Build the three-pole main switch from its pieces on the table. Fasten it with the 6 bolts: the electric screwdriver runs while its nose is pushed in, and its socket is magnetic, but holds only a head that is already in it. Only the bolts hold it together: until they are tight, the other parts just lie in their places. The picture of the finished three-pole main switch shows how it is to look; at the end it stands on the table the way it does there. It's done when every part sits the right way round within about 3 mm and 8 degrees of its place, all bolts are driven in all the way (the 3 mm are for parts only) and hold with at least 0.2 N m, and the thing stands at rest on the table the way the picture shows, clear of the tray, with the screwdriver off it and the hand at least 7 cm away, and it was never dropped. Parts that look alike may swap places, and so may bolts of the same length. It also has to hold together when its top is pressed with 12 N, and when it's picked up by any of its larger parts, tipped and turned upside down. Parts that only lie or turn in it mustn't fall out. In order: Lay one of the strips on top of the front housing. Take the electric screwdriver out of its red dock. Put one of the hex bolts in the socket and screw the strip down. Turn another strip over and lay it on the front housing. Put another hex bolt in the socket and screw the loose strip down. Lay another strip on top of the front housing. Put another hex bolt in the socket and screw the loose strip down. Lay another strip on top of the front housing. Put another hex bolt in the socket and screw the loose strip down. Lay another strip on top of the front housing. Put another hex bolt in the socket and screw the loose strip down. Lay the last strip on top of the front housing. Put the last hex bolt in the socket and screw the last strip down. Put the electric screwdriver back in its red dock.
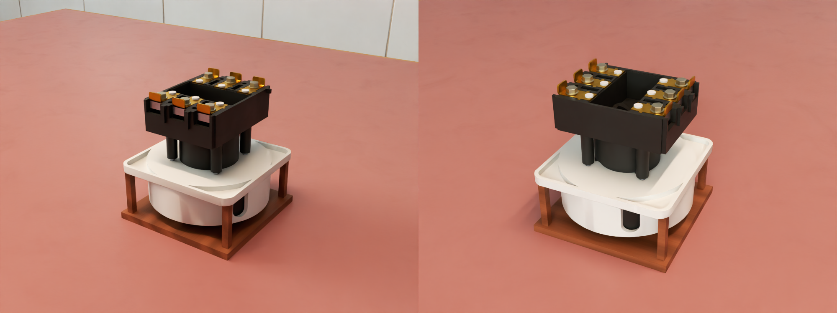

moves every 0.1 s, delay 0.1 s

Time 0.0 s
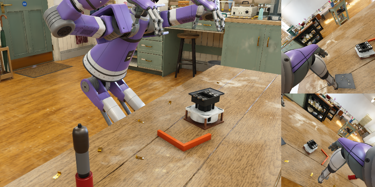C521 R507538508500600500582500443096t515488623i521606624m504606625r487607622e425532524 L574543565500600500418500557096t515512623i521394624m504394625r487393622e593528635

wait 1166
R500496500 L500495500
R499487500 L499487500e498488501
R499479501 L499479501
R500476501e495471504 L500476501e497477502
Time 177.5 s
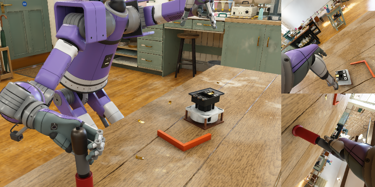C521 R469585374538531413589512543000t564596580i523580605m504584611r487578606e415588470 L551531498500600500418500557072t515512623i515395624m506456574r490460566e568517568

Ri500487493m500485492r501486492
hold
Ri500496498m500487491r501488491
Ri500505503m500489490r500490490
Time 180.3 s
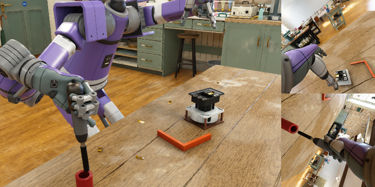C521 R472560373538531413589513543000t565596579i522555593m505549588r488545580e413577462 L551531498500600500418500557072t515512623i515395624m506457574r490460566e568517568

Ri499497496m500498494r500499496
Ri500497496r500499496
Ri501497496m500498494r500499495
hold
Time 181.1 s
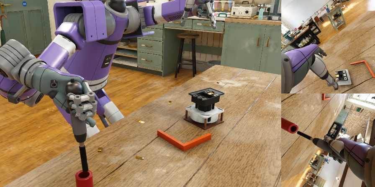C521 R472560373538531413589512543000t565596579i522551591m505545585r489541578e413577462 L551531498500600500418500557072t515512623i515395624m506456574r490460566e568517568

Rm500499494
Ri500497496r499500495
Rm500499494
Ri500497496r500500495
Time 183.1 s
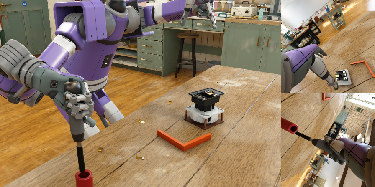C521 R472560373538531413590512543000t565596579i521544587m505539581r489535574e413577462 L551531498500600500418500557072t515512623i515395624m506456574r490460566e568517568

Ri500498495m500500493r500501494
Ri500498495m500500492
hold
Ri500498495r499501494
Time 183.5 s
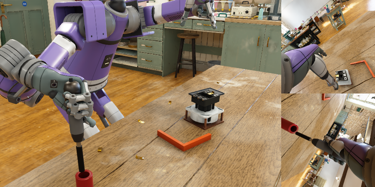C521 R472560373538531413590512543000t565596579i521543586m506537580r489534573e413577462 L551531498500600500418500557072t515512623i515395624m506456574r490460566e568517568

hold
Ri500498495
Rr500501494
Rm499501492
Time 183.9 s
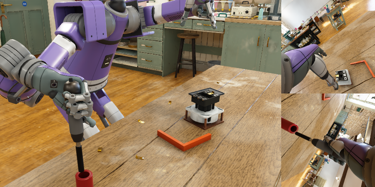C521 R472560373538531413590512543000t565596579i521542586m506537580r489534572e413577462 L551531498500600500418500557072t515512623i515395624m506457574r490460566e568517568

Ri500498495
Rr499501494
Rm500501493
hold
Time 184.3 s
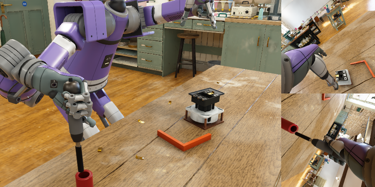C521 R472560373538531413590512543000t565596579i521541585m505536579r489533571e413577462 L551531498500600500418500557072t515512623i515395624m506456574r490460566e568517568

hold
Rm500501493
hold
hold
Rm499501493r499502494
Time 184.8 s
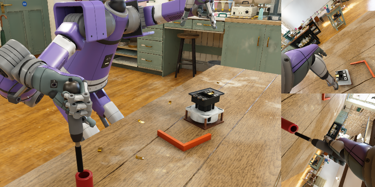C521 R472560373538531413590512543000t565596579i521541585m506536579r489533571e413577462 L551531498500600500418500557072t515512623i515395624m506456574r490460566e568517568

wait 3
Ri500499495
hold
Rm500501493
hold
Ri500499495
hold
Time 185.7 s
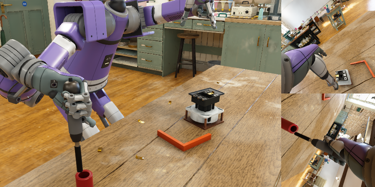C521 R472560373538531413590512543000t565596579i521540585m506535578r489532571e413577462 L551531498500600500418500557072t515512623i515395624m506456574r490460566e568517568

hold
Rm499501493
Ri500499495
Rr500502494
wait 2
Rm500501493r499502494
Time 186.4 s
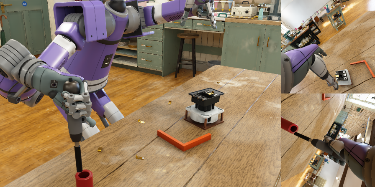C521 R472560373538531413590512543000t565596579i521540584m505535578r490532570e413577462 L551531498500600500418500557072t515512623i515395624m506456574r490460566e568517568

hold
hold
hold
Ri500499496
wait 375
R501498502 L500498501
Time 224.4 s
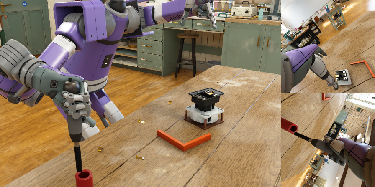C521 R472560373538531413590512543000t565596579i521539584m506534577r489532570e413577462 L551531498500600500418500557072t515512623i515395624m506457574r490460566e568517568

R507494507501499501500 L500490505500501500500e500489507
R515490514501498501500 L500482510500503500500e500479515
R525489524500496503500e503500499 L499480519500509500500e504477528
R533490532499494506500 L499483526500516500500e507481538
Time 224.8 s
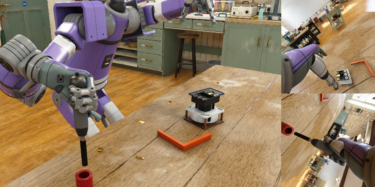C521 R476558377539532413589513545000t565596579i521539584m506534577r489532570e413577462 L551526501500600500420500560072t515512623i515395624m506456574r490460566e568513570

R537492535498493507500 L500487528499519500500e508486543
R539494535498492507500 L501489528499519500500t500497501i500506502e507491543
R538494535498492507500 L501492528500519500500t500495501
R538496535499492507500 L501495529500520500500t500493501i500507501
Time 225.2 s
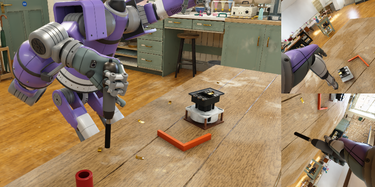C521 R492555392544533417582524553000t565596579i521539584m506534577r489532570e414575461 L551520512501600499439501580069t515511624i515398625m506457574r490460566e571506588

R538495535498491507500 L502498530500520500500t500494500
R538495535498491507500 L503501532500520501500t500492500i500504499
R539495536498492506500e510482485 L504504534500520501500t500491499i500508497
R540496536498492506500 L506508535500520500500t500489493i500512490e503521539
